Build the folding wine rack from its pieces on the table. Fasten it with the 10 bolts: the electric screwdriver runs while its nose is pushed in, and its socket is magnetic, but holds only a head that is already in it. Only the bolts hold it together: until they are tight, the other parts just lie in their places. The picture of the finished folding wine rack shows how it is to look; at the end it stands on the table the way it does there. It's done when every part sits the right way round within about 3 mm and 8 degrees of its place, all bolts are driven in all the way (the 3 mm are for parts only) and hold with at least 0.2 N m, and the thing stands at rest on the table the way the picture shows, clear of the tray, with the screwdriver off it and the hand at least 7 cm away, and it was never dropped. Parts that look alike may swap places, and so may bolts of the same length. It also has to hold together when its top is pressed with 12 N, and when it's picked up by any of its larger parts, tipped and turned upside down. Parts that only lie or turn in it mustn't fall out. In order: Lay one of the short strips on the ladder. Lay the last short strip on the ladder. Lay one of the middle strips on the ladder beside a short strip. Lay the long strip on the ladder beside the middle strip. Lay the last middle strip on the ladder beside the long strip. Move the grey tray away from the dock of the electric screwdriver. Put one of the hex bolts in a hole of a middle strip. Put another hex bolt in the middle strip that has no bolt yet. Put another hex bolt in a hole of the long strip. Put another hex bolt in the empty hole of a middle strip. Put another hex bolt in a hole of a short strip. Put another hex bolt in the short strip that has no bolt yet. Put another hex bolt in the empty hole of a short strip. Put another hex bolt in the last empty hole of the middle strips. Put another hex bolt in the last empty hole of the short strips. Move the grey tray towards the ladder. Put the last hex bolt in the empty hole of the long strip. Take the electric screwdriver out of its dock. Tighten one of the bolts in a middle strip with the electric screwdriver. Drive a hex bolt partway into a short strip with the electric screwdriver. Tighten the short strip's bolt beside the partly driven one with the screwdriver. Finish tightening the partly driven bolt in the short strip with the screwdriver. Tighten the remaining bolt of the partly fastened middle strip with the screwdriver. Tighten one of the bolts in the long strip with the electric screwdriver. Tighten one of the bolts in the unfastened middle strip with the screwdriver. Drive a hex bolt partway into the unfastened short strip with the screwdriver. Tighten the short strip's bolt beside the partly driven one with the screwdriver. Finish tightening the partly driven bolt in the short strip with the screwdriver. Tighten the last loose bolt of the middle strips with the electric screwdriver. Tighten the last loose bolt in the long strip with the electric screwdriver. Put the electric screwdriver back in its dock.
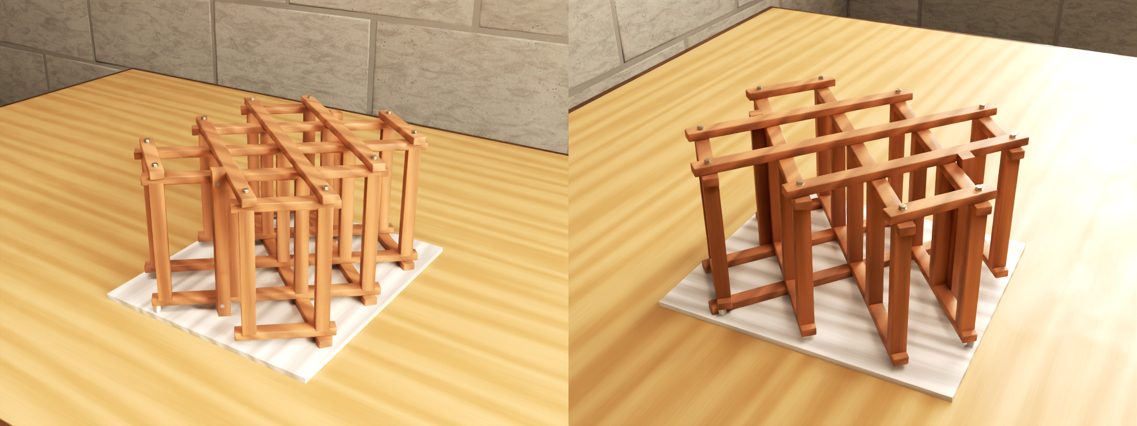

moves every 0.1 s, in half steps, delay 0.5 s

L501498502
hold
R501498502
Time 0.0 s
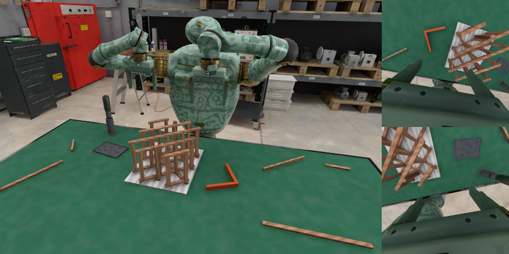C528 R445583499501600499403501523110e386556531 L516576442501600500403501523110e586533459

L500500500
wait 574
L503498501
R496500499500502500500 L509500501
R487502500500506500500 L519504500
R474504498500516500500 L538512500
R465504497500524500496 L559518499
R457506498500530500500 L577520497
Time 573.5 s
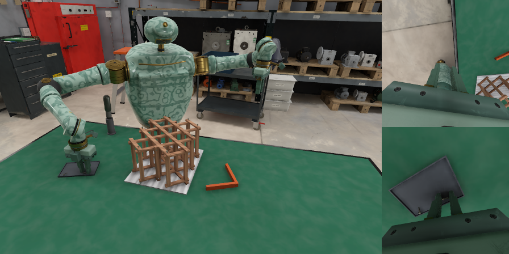C528 R389657438499600500599501485018e342581489 L587592519500600500444501417026e593564586

R503500503500500500514
R501500504500500500504
hold
R500496500
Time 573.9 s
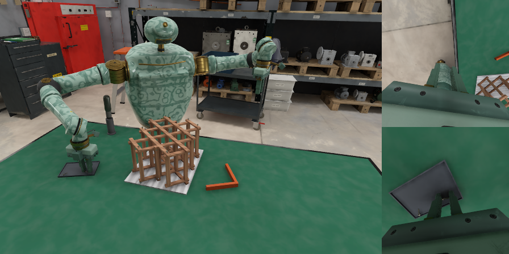C528 R390657439499600500599501485018e342581489 L587592519500600500444501417026e593564586

R498490501
R500480506
R503474514
R503478520
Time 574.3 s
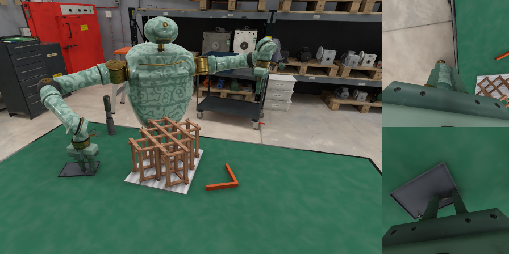C528 R390657439499600500599501485023e342581489 L587592519500600500444501417026e593564586

R502486525
R503490520
R501494515
R501498508
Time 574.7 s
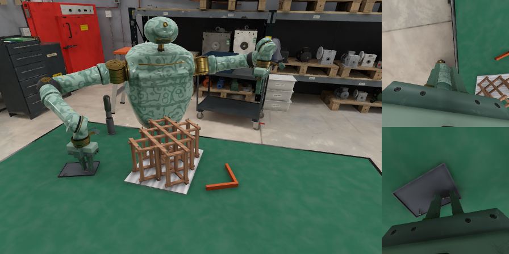C528 R391654441499600500599501485022e341580490 L587592519500600500444501417026e593564586

hold
hold
hold
hold
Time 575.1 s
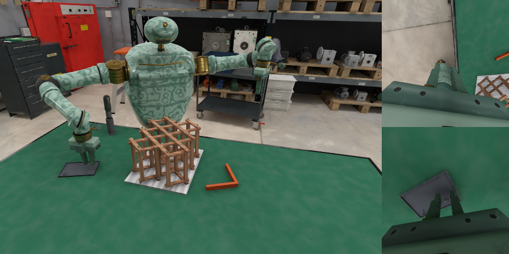C528 R391651444499600500599501485022e340579492 L587592519500600500444501417026e593564586

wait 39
R501492502
R499482503
R496478493499494496500
R490480482499484492500
R485486475496474489500
R487492475496470487500
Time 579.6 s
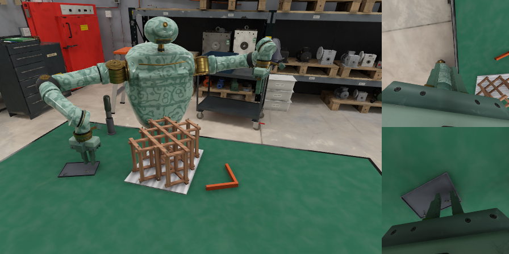C528 R391651445499600500599501485022e339578492 L587592519500600500444501417026e593564586

R490494478494468487500
R492494482494468487497
R490494484491468486507
R490496484491466486500
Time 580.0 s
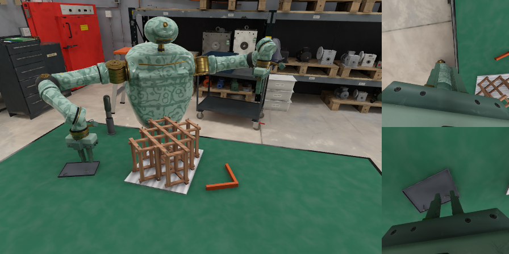C528 R390647443503600500600497493022e338577493 L587592519500600500444501417026e593564586

R491498486489466487500
R490498489489466487497
R489498493487468487500
R492498496487468487500
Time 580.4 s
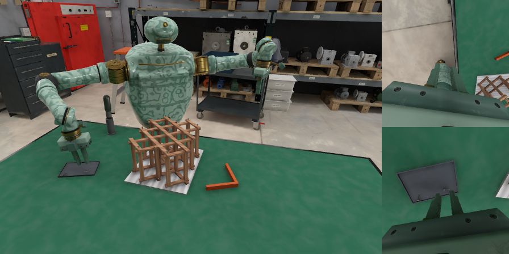C528 R388646438513599497598488517019e337577495 L587592519500600500444501417026e593564586

R494498496485468488500
R494498496485468488496
R493498498485468488500
R494498500484470489500
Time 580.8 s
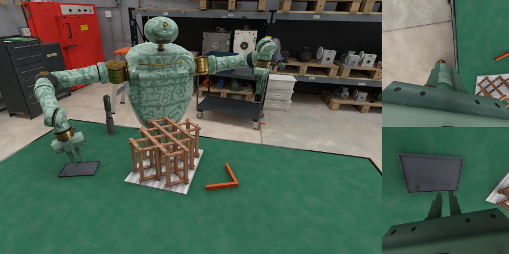C528 R386646435523597494589481543016e335576498 L587592519500600500444501417026e593564586

R494498502483470487500
R495500504484470489500
R496500506482470489500
R496500508480470490500
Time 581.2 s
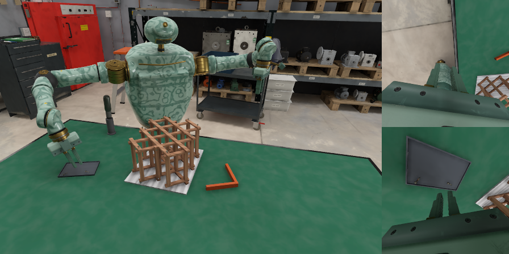C528 R384646434535593491572480567012e334575501 L587592519500600500444501417026e593564586

R497500509480472490500
R498502511480472490500
R500504513482474489500
R501504515482476491500
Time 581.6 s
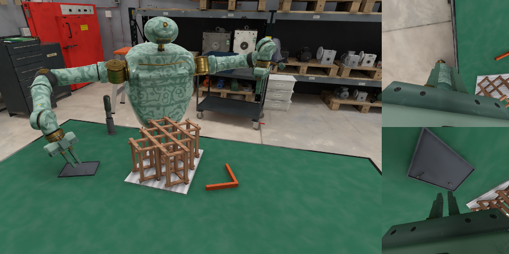C528 R383646434544589488555483582012e332574504 L587592519500600500444501417026e593564586

R502510512485482494500
R507518508490488495500
R509522503
R509518501
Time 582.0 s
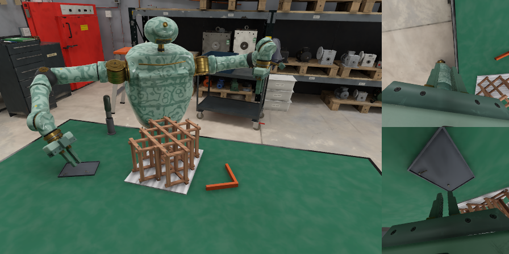C528 R383646436553584486536493593012e331573507 L587592519500600500444501417026e593564586

R504510501
hold
hold
hold
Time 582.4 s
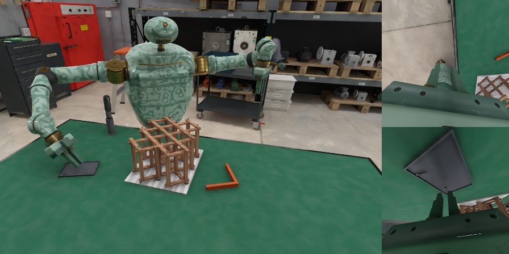C528 R384650438558580485524501597012e331573508 L587592519500600500444501417026e593564586

hold
hold
hold
hold
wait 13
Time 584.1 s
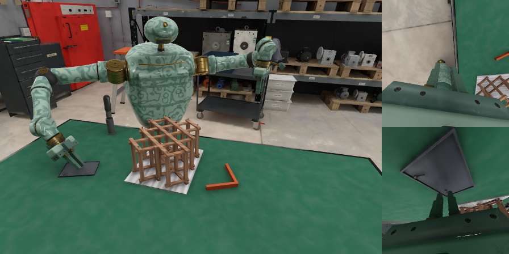C528 R385651438558580485525501597012e331574507 L587592519500600500444501417026e593564586

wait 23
R501500502
R503500501
R506502500
R513504500
R518506498
R516506497
R512508498500498500500
R508510499
R506512500
R502510499
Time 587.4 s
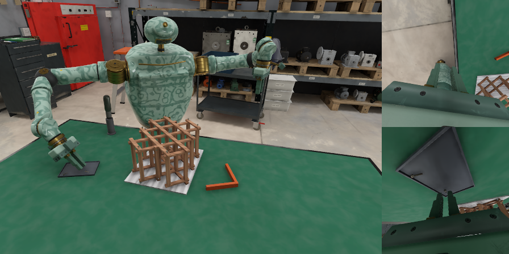C528 R387652438558580485525501597012e331574506 L587592519500600500444501417026e593564586

R500506500
R500504500
R500504500
R500504500
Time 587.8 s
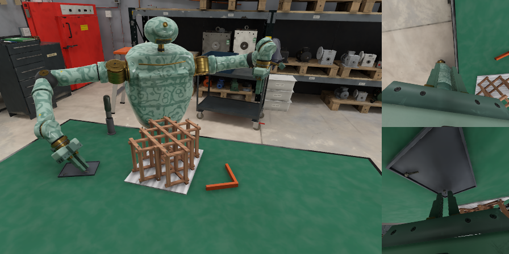C528 R389654438559580485524501597012e332575504 L587592519500600500444501417026e593564586

hold
hold
R500502500500500500487
hold
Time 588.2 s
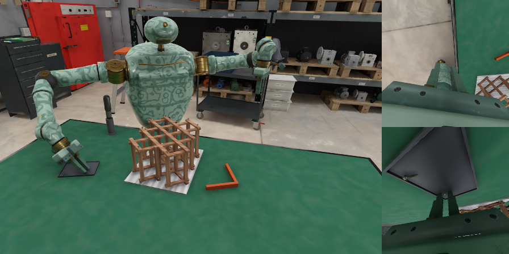C528 R389656437559580485524501597012e333576503 L587592519500600500444501417026e593564586

R501502502
hold
hold
hold
hold
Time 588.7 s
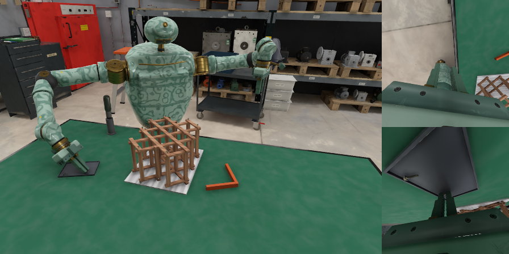C528 R389656437559580485524501597006e333576503 L587592519500600500444501417026e593564586

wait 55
R501500502
R501490502
R501474502
R503448501
R506426500499500504500
R517412501499500511500e491492518
R527408499501498516500
R535416499502498525500
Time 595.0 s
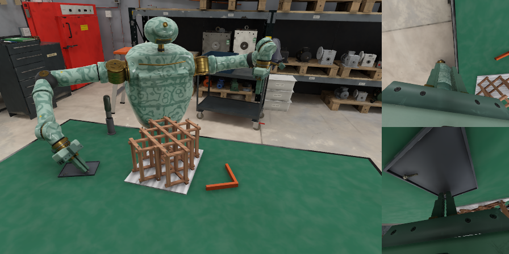C528 R389654437559580485524501597006e333576504 L587592519500600500444501417026e593564586

R542428499504498530500
R544440500503496535500e528502444
R546452497504496537500
R548458499504496537500e546500423
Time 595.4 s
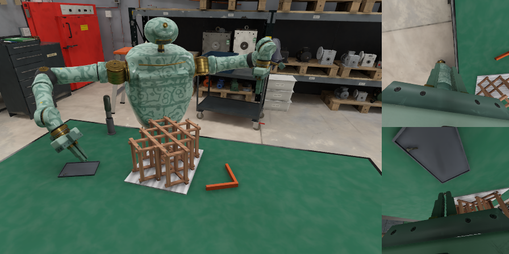C528 R392638437554583485524502597006e331573508 L587592519501600500444501417026e594564586

R548464499504498537500
R547462497503496539500
R548466499505496539500
R549470500505496539500
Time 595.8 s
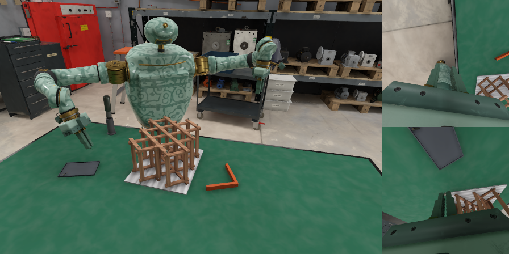C528 R401623437534593487521506598006e334574501 L587591519501600500444501417026e593564586

R547474503506496538500
R546476504506496536500
R544476504506496536500
R544476504506496536500e595438462
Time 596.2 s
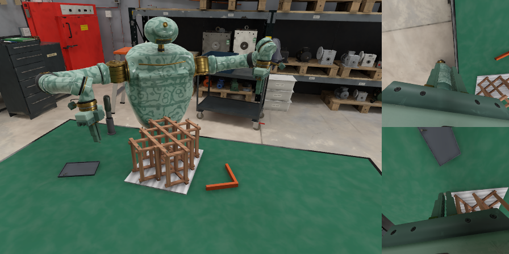C528 R410616436508599490517508598006e345573485 L587592519501600500444501417026e593564586

R545476502506496536500
R544478500506496536500e606434481
R544482500508498535500 Le500502500
R544484500508498535500e615446497
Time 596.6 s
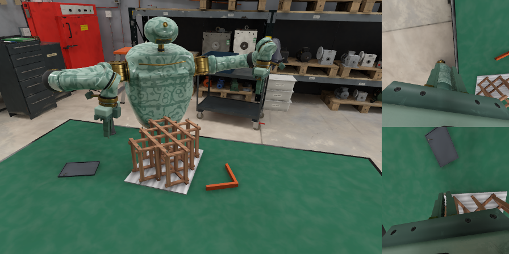C528 R422609437478597495512508599006e367563468 L587592519501600500444501417026e593564586

R542490500507498533500
R542486500506498530500
R537496504505498528500
R530506502505498520500
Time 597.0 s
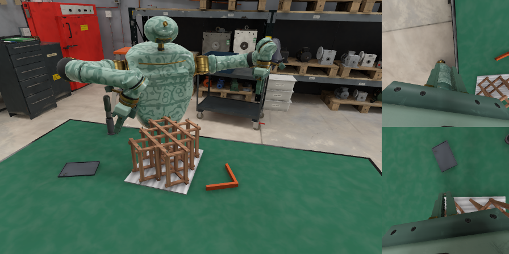C528 R430605437455589499508506600006e384553464 L587591519501600500444501417026e593563586

R522516501502498512500
R509518501
R501516502
R498508501
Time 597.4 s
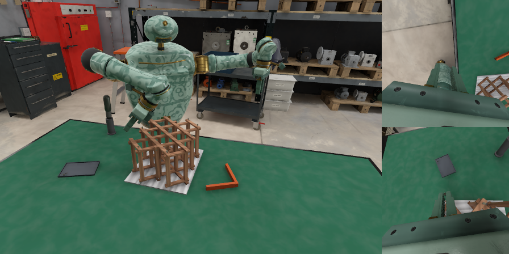C528 R439603437435576503506501600006e408544464 L587592519501600500444501417026e593563586

hold
hold
hold
hold
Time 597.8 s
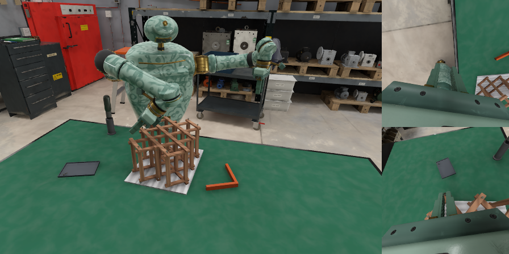C528 R443606437429570503505501600006e420545466 L587592519501600500444501417026e593563586

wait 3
R500502500
R500506500
R501510502
R499512503
R498512501
R500510500
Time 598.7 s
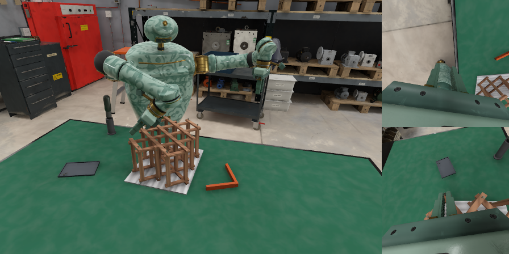C528 R443607437429571503505501600006e419546465 L587592519500600500444501417026e593563586

R500508500
R501506502
R500504500
R500504500
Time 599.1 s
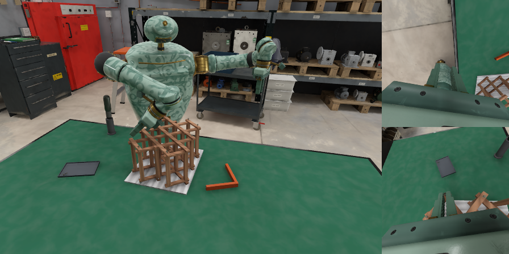C528 R443609437429570503505501600006e420548465 L587592519500600500444501417026e593563586

hold
R500500500
R500500500
R501500502
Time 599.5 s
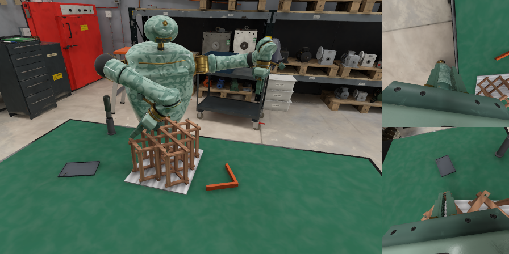C528 R443611437429571503505501600006e420549464 L587592519500600500444501417026e593563586

R499500503
hold
R497502499
hold
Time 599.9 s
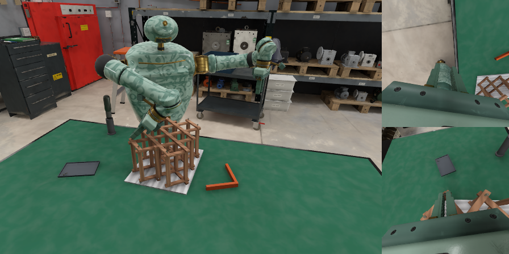C528 R443612437429571503505501600006e420550464 L587592519500600500444501417026e593563586

R499500498
hold
R500500500500500500500
R499502503
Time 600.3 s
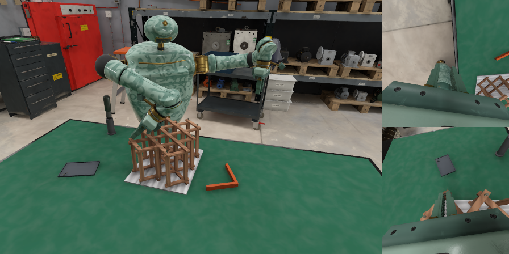C528 R443612437429570503505501600006e420550464 L587592519500600500444501417026e593563586

hold
R499504503
hold
hold
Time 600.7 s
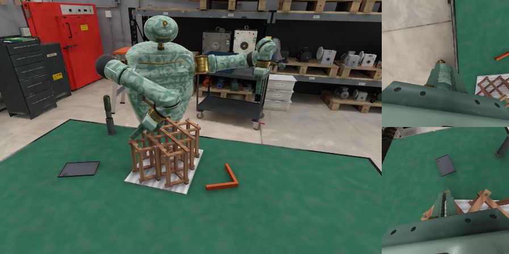C528 R443612437429570503505501600006e420550464 L587592519500600500444501417026e593563586

R498504501
hold
hold
hold
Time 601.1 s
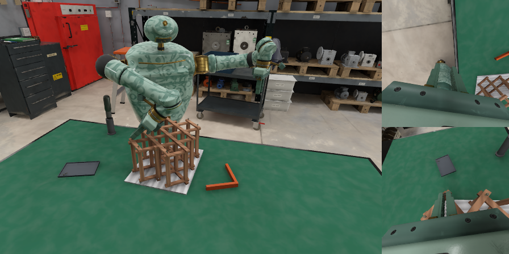C528 R443612437429570503505501600006e420550464 L587592519500600500444500417026e593563586

R498502501
R499498503
R499496503501500497500
R498498501
R498500501
hold
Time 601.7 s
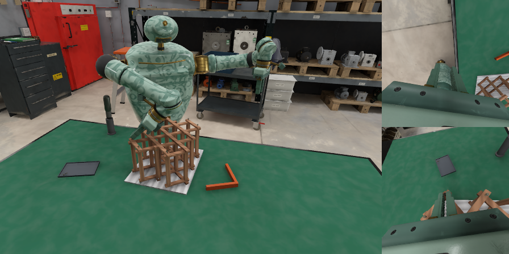C528 R443612437429570503505501600006e421550464 L587592519500600500444500417026e593563586

R500502500
hold
hold
R498502501
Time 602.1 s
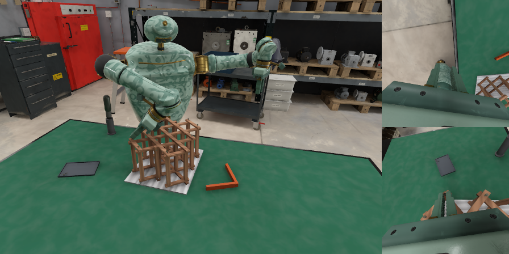C528 R443612437429571503505500600006e420550464 L587592519500600500444501417026e593563586

hold
hold
R497502499
hold
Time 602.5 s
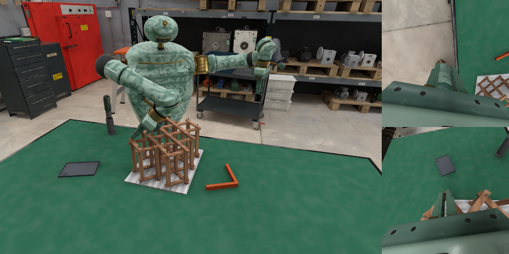C528 R443612437429571503505500600006e420550464 L587592519500600500444501417026e593563586

hold
R500502500
R498502501
hold
R496504499
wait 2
